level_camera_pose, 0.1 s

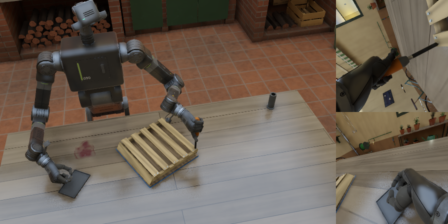R -526 1357 1011, 80 58 14, 16 0 -99, 2, tips 18 35 106, 18 60 108, 6 43 74, -10 40 66, -22 39 59. L 141 1211 1174, 95 32 6, -4 -7 100, 0, tips 65 -96 79, 21 -30 71, 6 -28 60, -11 -27 53, -27 -33 62. Base. Camera 1415, -3 68 73, 100 4 0
R368839503580558514516500401002t500500500i500500500m500500500r500500500l500500500 L535803544595532506496493600000t500500500i500500500m500500500r500500500l500500500 B500500500

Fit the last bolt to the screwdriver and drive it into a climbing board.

R368839503581558514516500401002i501499500r500500499l501500499 L535804543594532505496494600000t499501501i500501497m500497499r500499498l500499497
